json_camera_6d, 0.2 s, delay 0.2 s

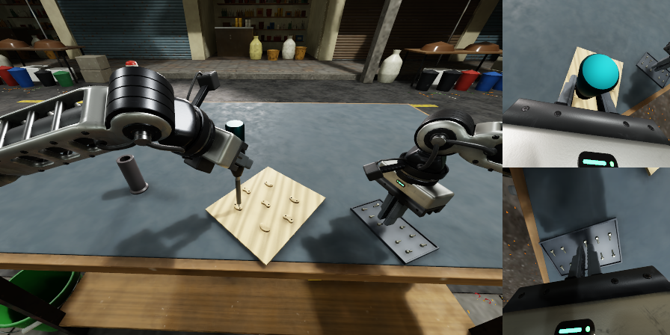R 304 111 425, 0 80 60, -25 -58 77, 7. L -26 -18 386, 43 23 87, 79 37 -49, 35. Base. Camera 376, 0 -80 -61
{"right": {"position": [0.304, 0.111, 0.425], "rotation": [-0.967, 0.156, -0.200, -0.253, -0.580, 0.774], "gripper": 0.007}, "left": {"position": [-0.026, -0.018, 0.386], "rotation": [0.434, -0.901, 0.019, 0.790, 0.370, -0.489], "gripper": 0.035}, "base": [0.000, 0.000, 0.000]}

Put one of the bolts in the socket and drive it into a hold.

{"right": {"position": [0.306, 0.116, 0.431], "rotation": [-0.975, 0.138, -0.176, -0.224, -0.585, 0.780], "gripper": 0.008}, "left": {"position": [-0.026, -0.018, 0.385], "rotation": [0.434, -0.901, 0.018, 0.790, 0.370, -0.489], "gripper": 0.000}, "base": [0.000, 0.000, 0.000]}
